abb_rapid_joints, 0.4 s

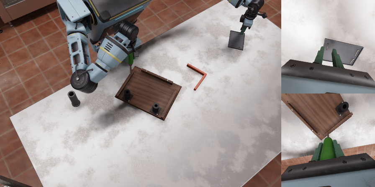R joints 105 29 -60 134 -85 115 -76, 337 -111 950, 0 1 -100, -1 -100 -1, 33. L joints 93 72 -65 58 -96 84 22, 480 672 800, 0 0 -100, 61 -79 0, 26. Torso joints 358. Base. Camera 986 -524 1961, -39 29 -88, 59 81 1
T_ROB_R: MoveAbsJ [105.2,28.5,-59.9,134.3,-85.0,115.1,-76.5], vmax, fine, tool0;
T_ROB_R: g_MoveTo 33.0;
T_ROB_L: MoveAbsJ [93.1,71.8,-64.9,57.6,-96.4,84.4,21.8], vmax, fine, tool0;
T_ROB_L: g_MoveTo 26.0;
Set_torso [358.0];
Set_base [0.0,0.0,0.0];

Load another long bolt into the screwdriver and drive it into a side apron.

T_ROB_R: MoveAbsJ [105.0,28.6,-60.6,134.4,-85.6,115.3,-76.2], vmax, fine, tool0;
T_ROB_R: g_MoveTo 0.0;
T_ROB_L: MoveAbsJ [93.2,71.8,-64.9,57.6,-96.4,84.4,21.8], vmax, fine, tool0;
Set_base [-0.2,0.1,0.0];
